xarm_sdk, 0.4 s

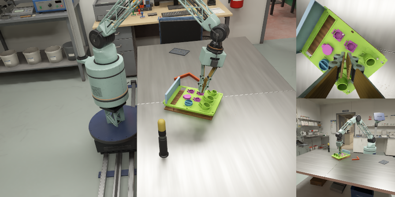R -45 -810 860, -17 18 -97, 59 -77 -25, 6. Base. Camera -1257 -1310 1708, 66 49 -57, 55 -83 -9
arm.set_servo_cartesian([-44.5, -810.5, 860.2, -165.6, 1.2, 37.8])
arm.set_gripper_position(27)
base.move(0.0, 0.0, 0.0)

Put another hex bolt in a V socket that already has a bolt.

arm.set_servo_cartesian([-56.3, -810.7, 843.7, -165.5, 1.2, 36.7])
arm.set_gripper_position(1)
base.move(-0.2, -0.1, 0.0)
